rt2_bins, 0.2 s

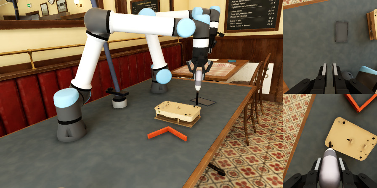R 537 74 1011, -2 0 -100, -89 -45 2, 33. L 428 538 1092, -1 -26 -97, -29 -93 25, 11. Camera 913 -887 1257, -59 74 -32, 79 61 -6

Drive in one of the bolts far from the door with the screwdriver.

0 130 128 128 128 127 128 185 128 128 128 128 128 128 222
